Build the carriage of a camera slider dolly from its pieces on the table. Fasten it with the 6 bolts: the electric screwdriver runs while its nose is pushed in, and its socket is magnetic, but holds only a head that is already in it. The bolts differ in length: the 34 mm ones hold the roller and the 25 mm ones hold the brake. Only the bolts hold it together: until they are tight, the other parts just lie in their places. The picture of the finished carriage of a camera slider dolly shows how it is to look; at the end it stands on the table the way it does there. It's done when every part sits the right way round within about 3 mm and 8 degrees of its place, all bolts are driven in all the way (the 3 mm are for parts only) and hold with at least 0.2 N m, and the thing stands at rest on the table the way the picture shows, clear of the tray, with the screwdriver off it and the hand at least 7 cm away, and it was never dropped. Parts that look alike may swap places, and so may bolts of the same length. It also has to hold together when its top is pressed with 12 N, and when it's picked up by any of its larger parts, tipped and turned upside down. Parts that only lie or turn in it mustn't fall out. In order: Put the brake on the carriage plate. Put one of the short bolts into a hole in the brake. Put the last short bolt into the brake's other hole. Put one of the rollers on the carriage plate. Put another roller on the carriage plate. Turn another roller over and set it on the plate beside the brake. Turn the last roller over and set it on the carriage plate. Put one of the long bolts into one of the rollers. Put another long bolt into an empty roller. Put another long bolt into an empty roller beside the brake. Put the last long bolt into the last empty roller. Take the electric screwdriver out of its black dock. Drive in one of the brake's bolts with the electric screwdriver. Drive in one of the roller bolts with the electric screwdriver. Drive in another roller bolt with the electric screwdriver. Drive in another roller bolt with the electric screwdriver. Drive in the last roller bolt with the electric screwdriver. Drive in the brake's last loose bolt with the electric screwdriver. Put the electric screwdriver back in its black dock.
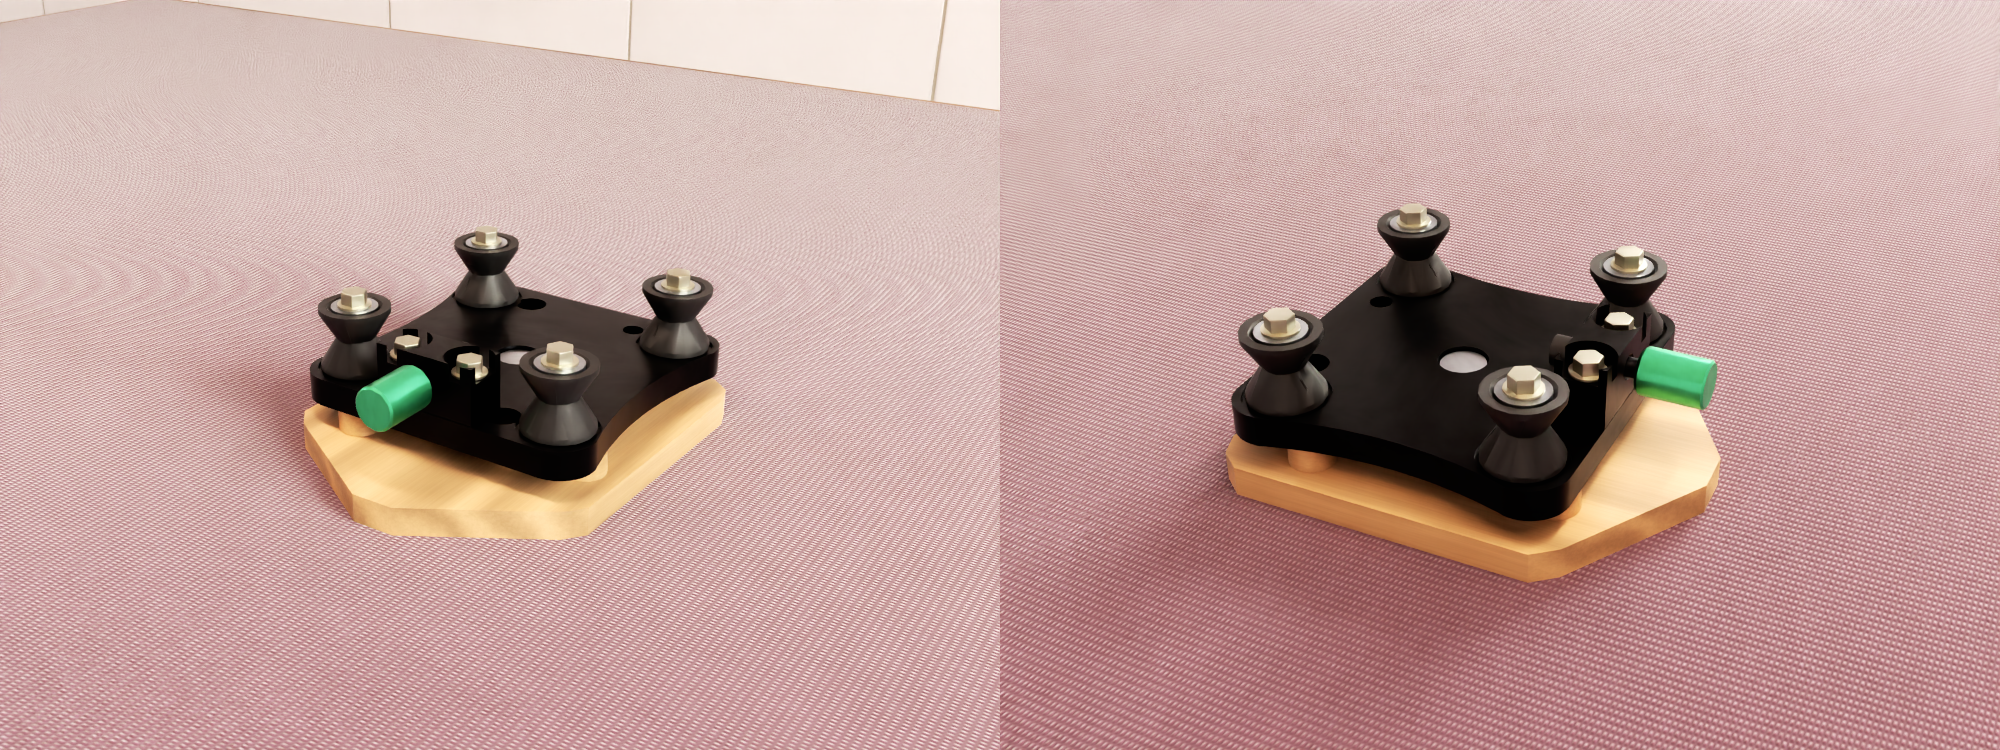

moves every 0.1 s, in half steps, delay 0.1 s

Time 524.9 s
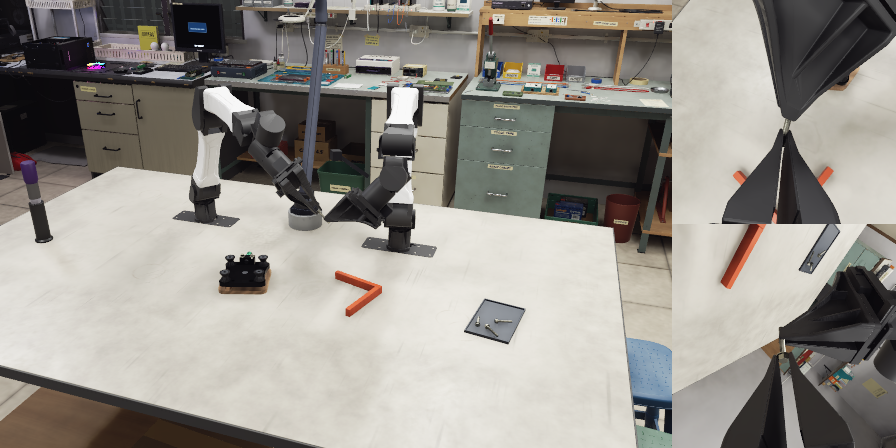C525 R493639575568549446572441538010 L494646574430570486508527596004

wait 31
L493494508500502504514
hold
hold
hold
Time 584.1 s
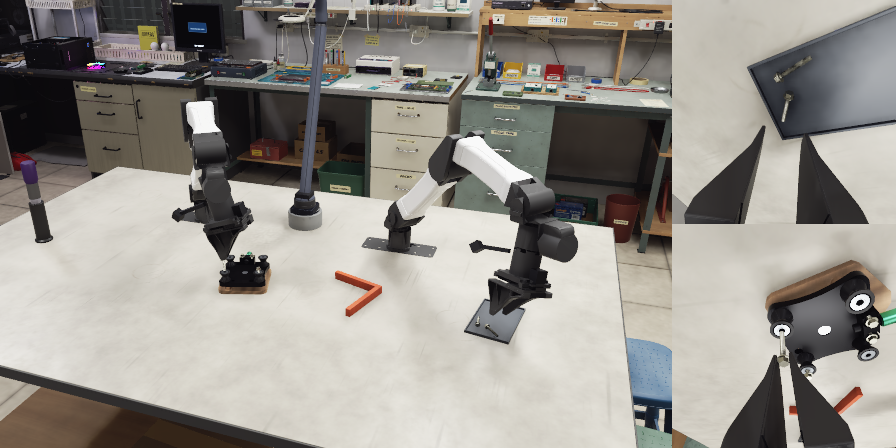C525 R435673577531594486525506597010 L588683531485595473588525539034

hold
hold
hold
hold
hold
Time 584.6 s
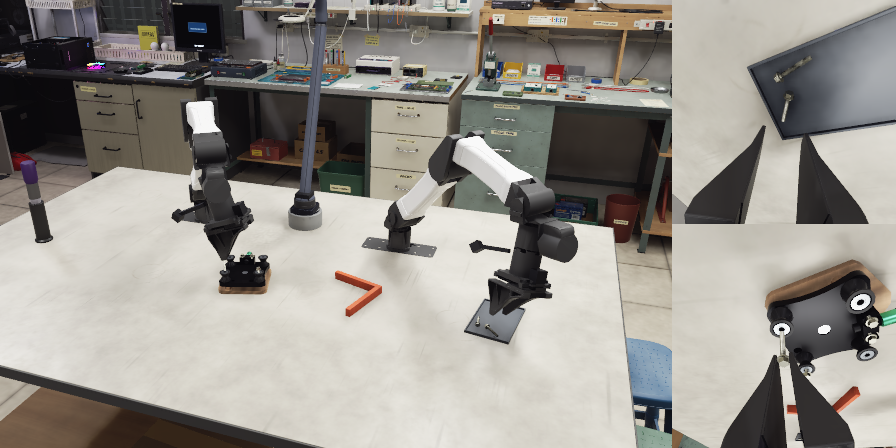C525 R436673577532594486524506597010 L588683531485595473588525539034

hold
hold
hold
hold
hold
hold
hold
hold
hold
L506526506
hold
hold
hold
hold
hold
hold
hold
hold
hold
hold
hold
L506526506
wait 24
R500494496497500501500
R494494494498504503500
R493492496498506503500
hold
R493492496
hold
hold
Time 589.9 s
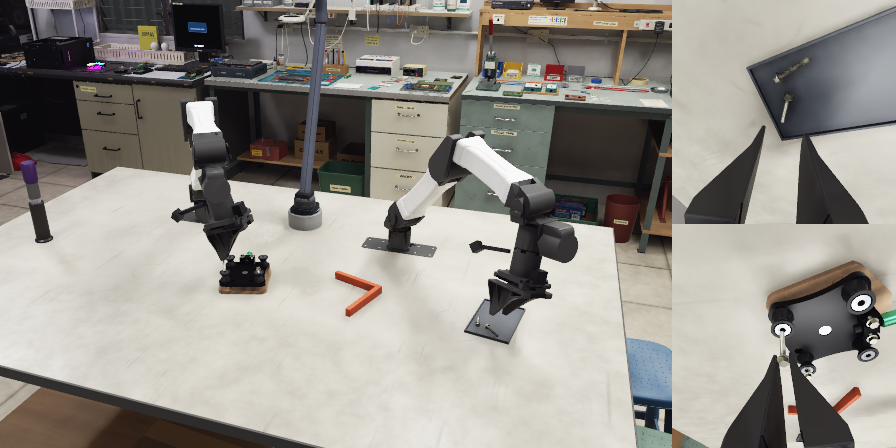C525 R435673577531594486524506597010 L588683531485595473588525539034

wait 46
R501494498498504499500
R507494500500504496500
R509494501
R509492501
hold
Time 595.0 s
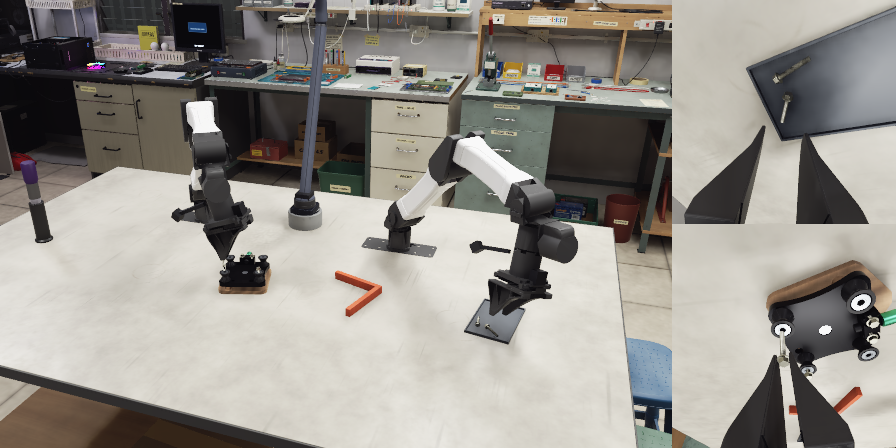C525 R436673577531594486525506597010 L588683531485595473588525539034

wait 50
R508492498499500495500
hold
hold
R507492500
hold
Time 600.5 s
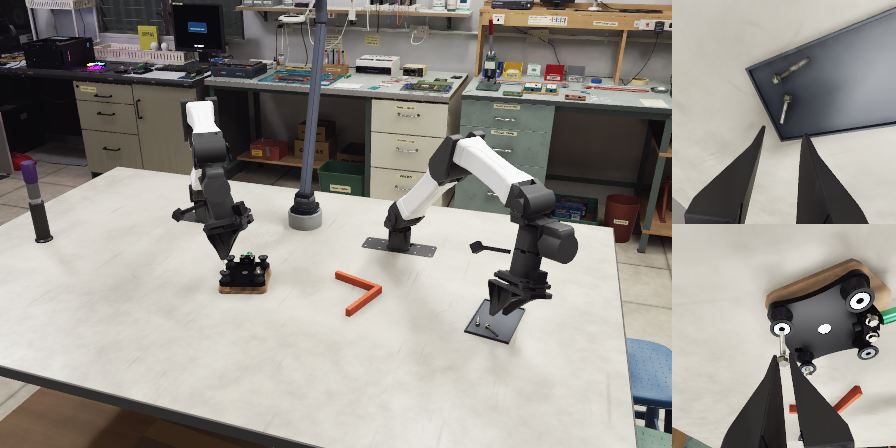C525 R436673577532594486526506597010 L588684531485595473588525539034

hold
hold
hold
hold
hold
hold
hold
hold
hold
hold
hold
hold
hold
hold
hold
hold
hold
hold
hold
hold
hold
hold
hold
hold
hold
hold
hold
hold
hold
hold
hold
hold
hold
hold
hold
hold
hold
hold
hold
hold
hold
hold
hold
hold
hold
hold
hold
R504492498498500499500
R498492496497500501500
R494492494496502502500
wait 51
R498498496499500502500
R499510497502500501500
R499522497506500501500
R499526497
R501530498508500502500
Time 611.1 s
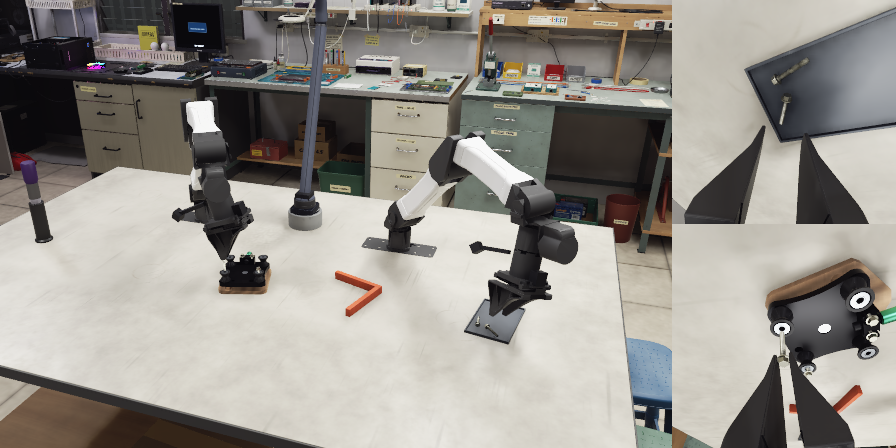C525 R436673577532594486526506596010 L588684531485595474588525540034

R501532498508500502500
R501530498508500502500
hold
hold
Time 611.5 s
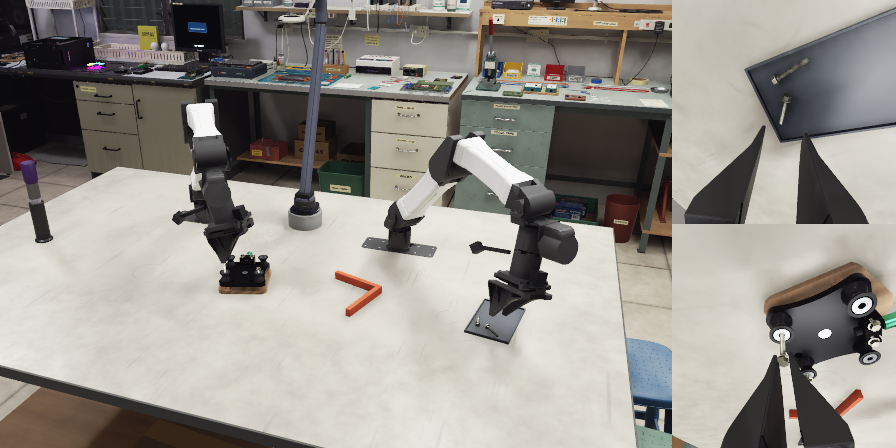C525 R436675577531594488526504597010 L588684531485595474588525540034

hold
hold
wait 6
R504514498503496499500
R506520497503490499500
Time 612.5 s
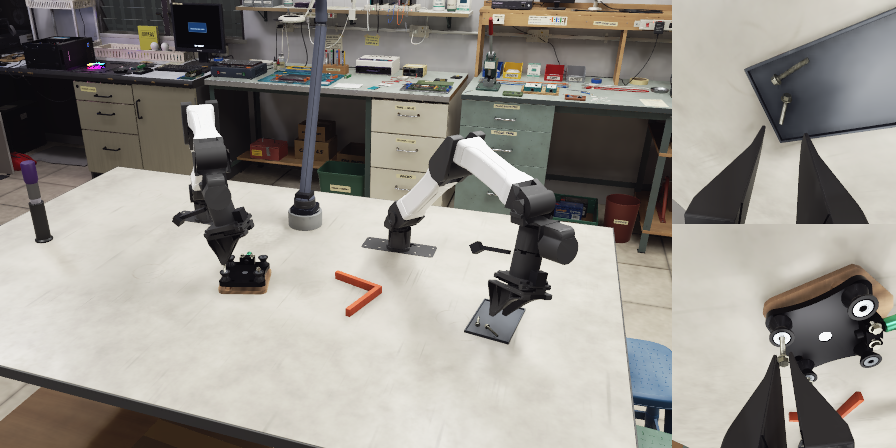C525 R436676577531594489526503597010 L588684531485595474588525540034

R506524497503488499500
R506528497503486499500
R506532497505486499500
R506532497505488499500
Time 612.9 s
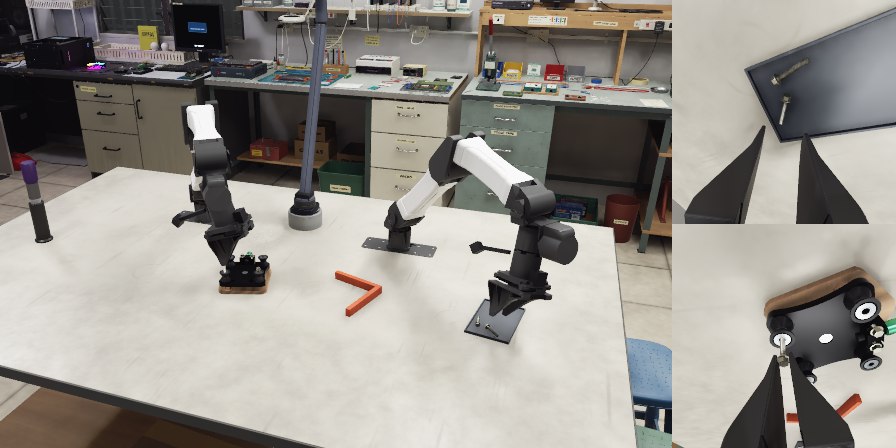C525 R436677577531594489523504597010 L588684531485595474588525540034

R507532500505490499500
R507530500505492499500
R507524500
hold
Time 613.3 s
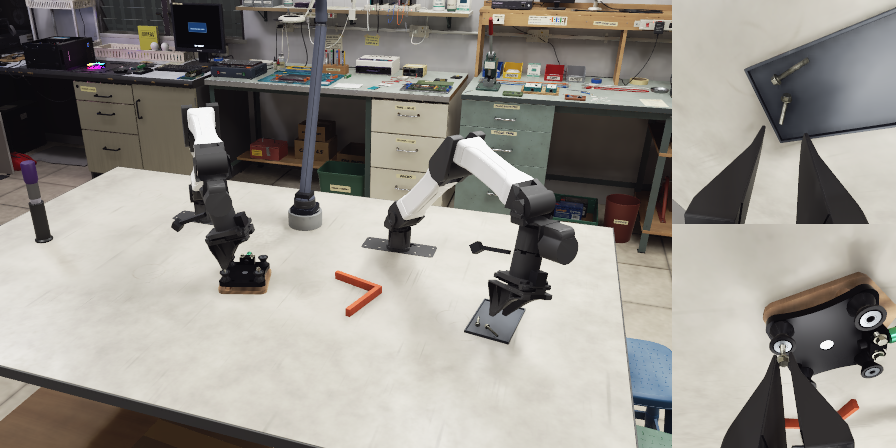C525 R436679577531595491519502598010 L588684531485595474588525540034

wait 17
R504522500504496500500
R504524500504498500500
R502526501506500501500
R502530501
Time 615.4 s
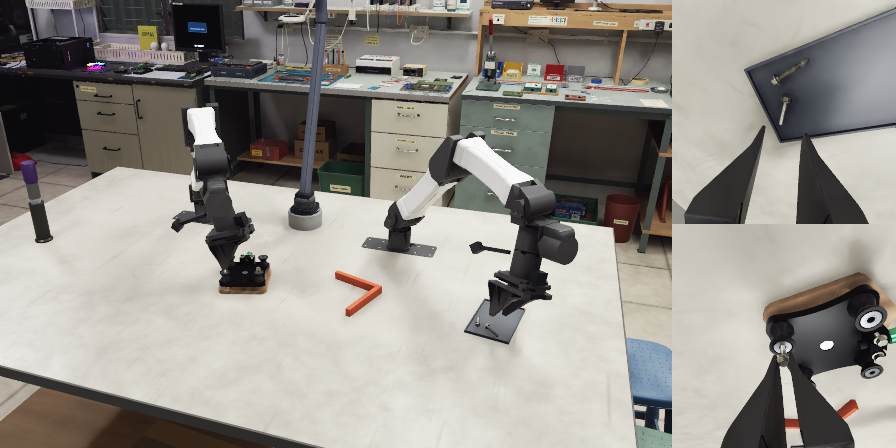C525 R436679577531595492519502598010 L588684531485595474588525540034

R502534501508500502500
hold
R502530501
hold
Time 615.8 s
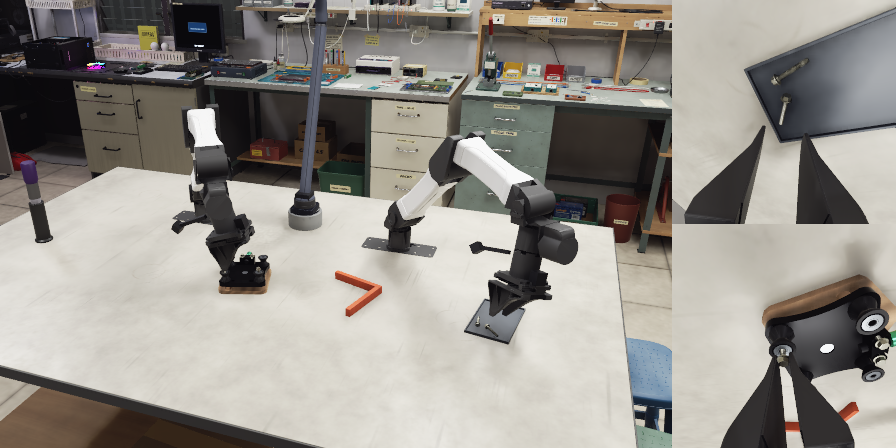C525 R436681577531595493519501598010 L588684531485595474588525540034

hold
hold
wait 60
L502516497501500498494
L498510487498496496500
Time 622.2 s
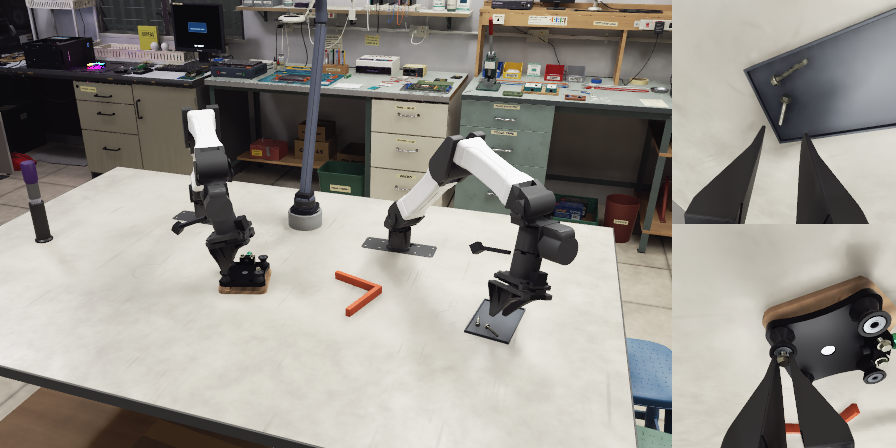C525 R436681577531595493519501598010 L588684531485595474588525540034

L492520482498494496494
L490542482501492498500
L486556485503492499494
L482562487504494500500
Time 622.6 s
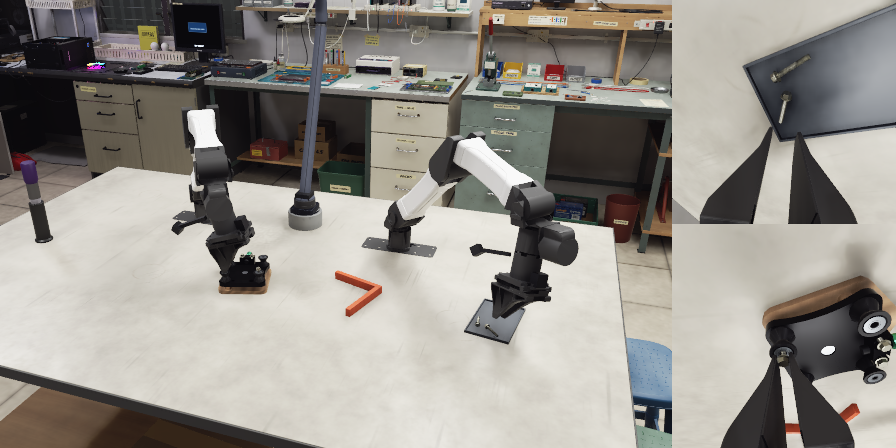C525 R436681577531595493519501598010 L587685530486595473588525540022

L483564490506496501497
L485562494
L489558496
L491550499
